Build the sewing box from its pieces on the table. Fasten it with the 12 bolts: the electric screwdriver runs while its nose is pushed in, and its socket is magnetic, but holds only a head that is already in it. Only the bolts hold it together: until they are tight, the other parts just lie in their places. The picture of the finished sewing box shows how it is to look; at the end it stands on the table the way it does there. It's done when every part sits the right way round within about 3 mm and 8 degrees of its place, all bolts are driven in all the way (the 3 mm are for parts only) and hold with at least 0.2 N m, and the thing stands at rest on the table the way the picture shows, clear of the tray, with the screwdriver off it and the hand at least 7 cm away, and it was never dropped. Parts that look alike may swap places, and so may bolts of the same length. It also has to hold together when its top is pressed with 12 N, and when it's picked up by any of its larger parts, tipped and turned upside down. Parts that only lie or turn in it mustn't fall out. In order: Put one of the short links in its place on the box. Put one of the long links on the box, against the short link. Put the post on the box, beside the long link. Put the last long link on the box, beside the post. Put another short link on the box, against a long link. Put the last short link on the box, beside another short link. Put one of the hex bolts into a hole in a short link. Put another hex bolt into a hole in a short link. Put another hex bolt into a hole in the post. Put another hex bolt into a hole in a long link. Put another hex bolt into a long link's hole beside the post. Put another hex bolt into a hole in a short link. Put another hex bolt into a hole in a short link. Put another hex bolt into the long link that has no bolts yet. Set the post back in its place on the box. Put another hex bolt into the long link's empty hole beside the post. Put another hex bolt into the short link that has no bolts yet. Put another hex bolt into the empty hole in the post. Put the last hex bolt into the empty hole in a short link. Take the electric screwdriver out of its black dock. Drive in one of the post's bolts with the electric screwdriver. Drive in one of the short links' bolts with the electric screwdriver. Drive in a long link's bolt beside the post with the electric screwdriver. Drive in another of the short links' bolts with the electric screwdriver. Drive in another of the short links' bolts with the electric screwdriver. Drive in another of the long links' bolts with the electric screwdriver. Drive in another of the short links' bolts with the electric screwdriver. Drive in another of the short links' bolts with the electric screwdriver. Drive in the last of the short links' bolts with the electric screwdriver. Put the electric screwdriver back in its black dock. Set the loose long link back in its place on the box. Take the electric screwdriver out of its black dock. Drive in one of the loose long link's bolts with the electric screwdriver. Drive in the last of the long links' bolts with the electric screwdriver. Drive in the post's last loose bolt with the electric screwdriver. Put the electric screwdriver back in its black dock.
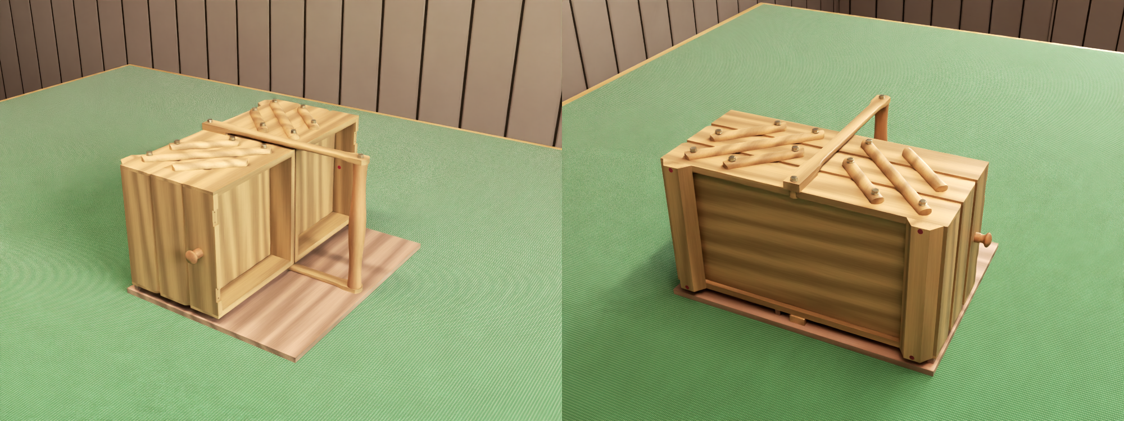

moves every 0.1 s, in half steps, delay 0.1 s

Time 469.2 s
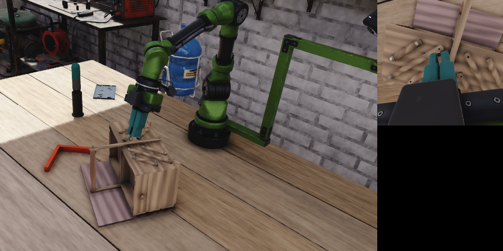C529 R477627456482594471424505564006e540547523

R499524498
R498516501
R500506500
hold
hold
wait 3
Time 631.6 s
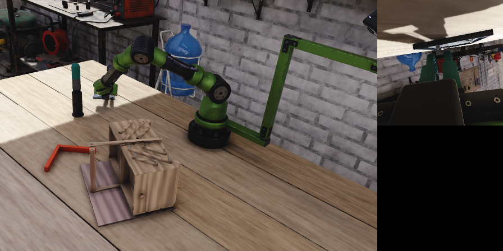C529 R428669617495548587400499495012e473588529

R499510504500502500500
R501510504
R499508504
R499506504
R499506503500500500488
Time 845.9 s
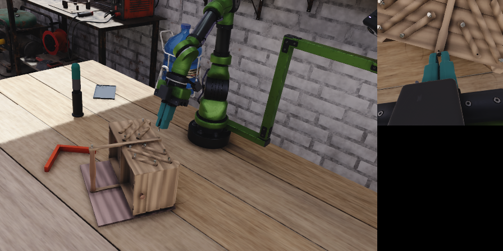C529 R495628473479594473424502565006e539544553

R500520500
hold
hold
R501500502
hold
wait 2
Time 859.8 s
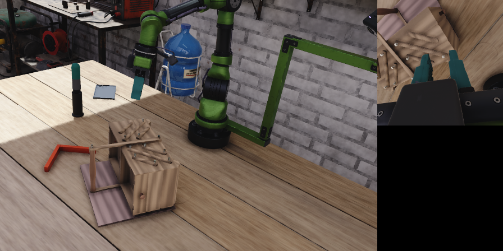C529 R472616498487598483501518598029e539544555

R474500544495536491500
R476504545495536491500
R477508547495536491500
R476510545494536494500
R474510544494536494500
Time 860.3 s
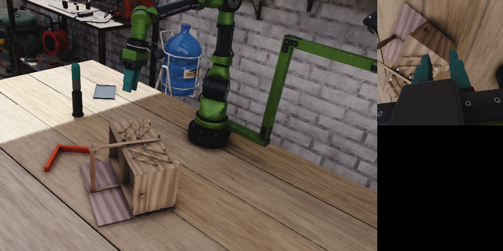C529 R465617510490598482536521591029e539544554

R474510546494536494500
R476512545494536494500
R478514544492536494500
R479516546492538494500
R478518549492538494500
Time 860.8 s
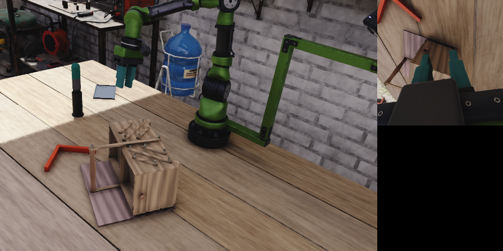C529 R458620522489597479565523572029e538544552

R478520549492536494500
R478520551492536496500
R478520551492536496500
R478522551492536496500
R476524551492538496500
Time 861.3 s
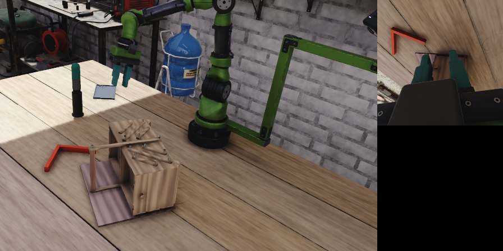C529 R452625535486596476587524544029e534544546

R477524553492538496500
R477522553493536498500
R477522553491536499500e456512468
R477522553491536499500
R475522554491538499500
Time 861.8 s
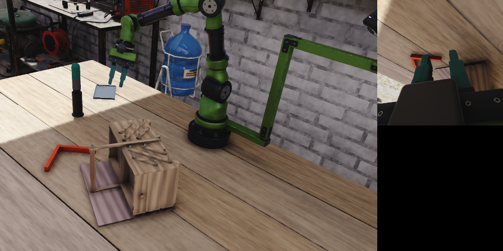C529 R446631549481595474597523510029e524546538

R475522556491538499500
R476524558492536500500
R474524558492536500500
R473524561492536500500
R473524561492536500500
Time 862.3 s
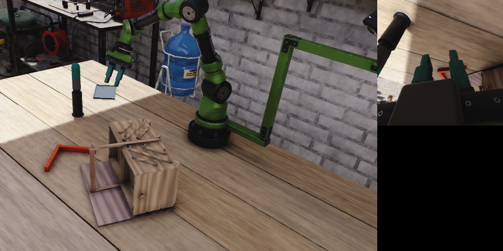C529 R439637564473593474595521475029e509551535

R475526560490538503500
R473524563490538503500
R474526565490536503500
R472526565490536503500
R475526567490536503500
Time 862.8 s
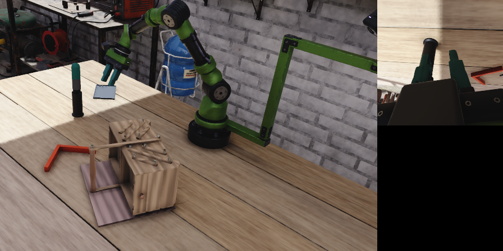C529 R432644581463590476580518443029e495559539

R475524568491536505500
R476526570491536505500
R474526571492538507500
R474526571492538507500
R474524571492536507500
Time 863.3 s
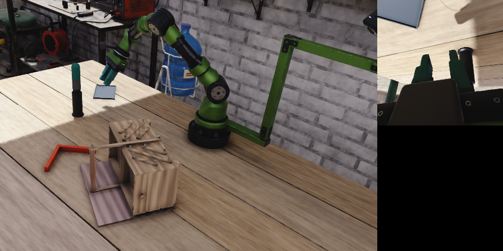C529 R425651600453586482556514418029e484569547

R473524573490536507500
R473526575490536507500
R474530577490536509500e470554537
R474530579490536509500e465566530
R474528579490534509500e465578528
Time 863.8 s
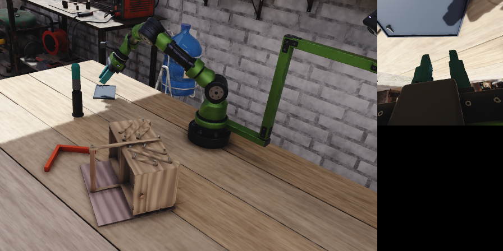C529 R418658620443582491525507404029e476581558

R475524575492532509500e468578527
R478520565494528508500e479568526
R484516551494520508500e486554521
R490512535495514506500
R494508521499508504500e495524506
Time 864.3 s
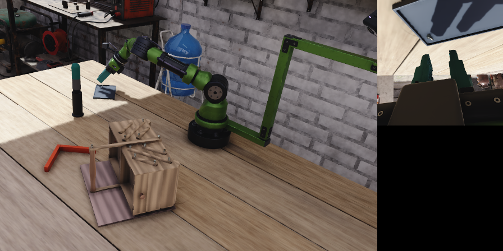C529 R412665638437577501499500400029e469599565

hold
hold
hold
hold
hold
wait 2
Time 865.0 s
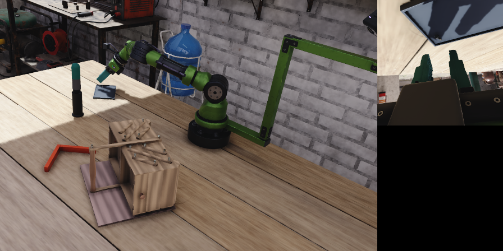C529 R411666641435576503495500400029e468602566

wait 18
R500500500500500500480
R500504500
R500510500e494516495
R501516497
R503518497e493522492
R502516499
R500514500
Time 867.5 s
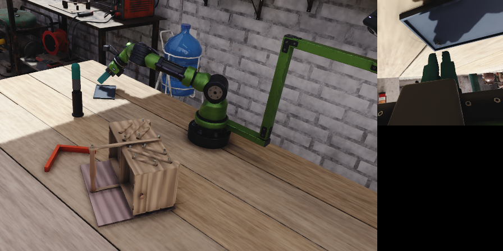C529 R412669640435576503495500400008e467606565

R500510500
R501508497
R501506496
R500504494
R500502494
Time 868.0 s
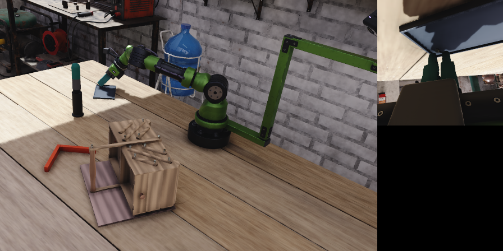C529 R412671640435576503495500400008e467607565

R501504496
R501506497
R501508497
R500506500
R500504500
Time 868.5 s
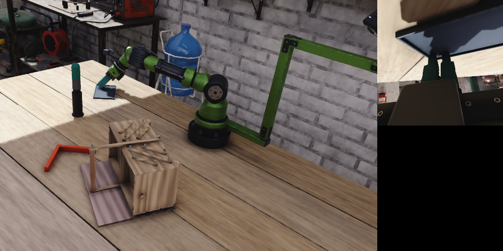C529 R412673639435576503495500400008e466608564

R500504500500500500492
hold
hold
hold
hold
hold
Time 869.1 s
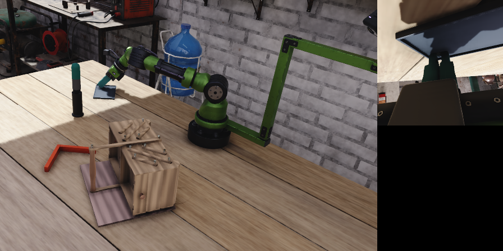C529 R412673639435576503495500400006e466608564

hold
R500504500499500498500
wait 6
R500502500
R501494497
R505484494
R513482481
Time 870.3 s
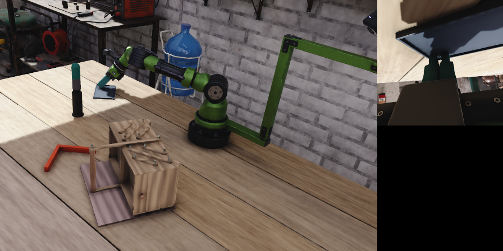C529 R412672639436576503495500400006e466607564

R525488465e496480461
R533496452
R536498449
R532502454
R525502465
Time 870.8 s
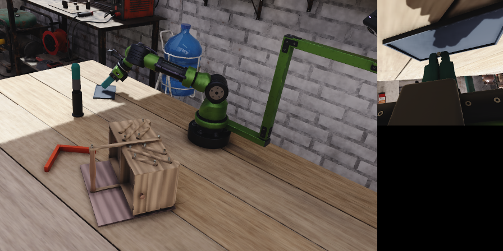C529 R419670629435576503495500400006e466601554

R516506478
R509512489
R503514495
R502514499e495514497
R500510500
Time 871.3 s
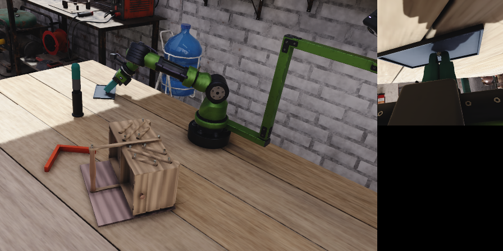C529 R423672624436576503495500400006e466599550

R500504500
hold
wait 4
R500502500500500500515
R500502500500500500506
R500500500
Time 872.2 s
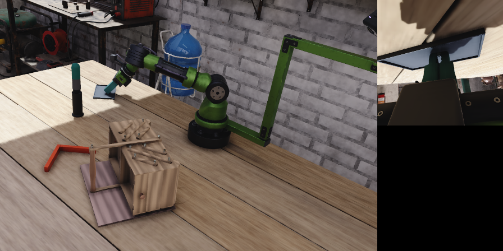C529 R423673624435576503495500400006e466601550

hold
hold
hold
hold
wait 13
R500492500499500503500
